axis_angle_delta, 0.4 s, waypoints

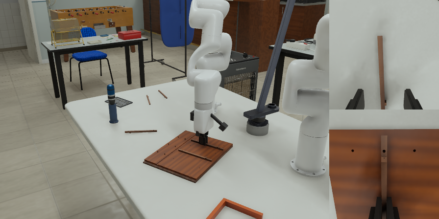R 306 -7 43, -2 0 -100, 90 43 -2, 6. L 171 741 59, 0 0 -100, 81 59 0, 56. Camera 1018 978 688, -44 -81 -39, -88 48 -3

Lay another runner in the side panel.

right position: 0.0 0.0 0.2; rotation: -0.41 0.11 0.90 0.1; gripper: 0.0
left position: 0.0 0.0 0.0
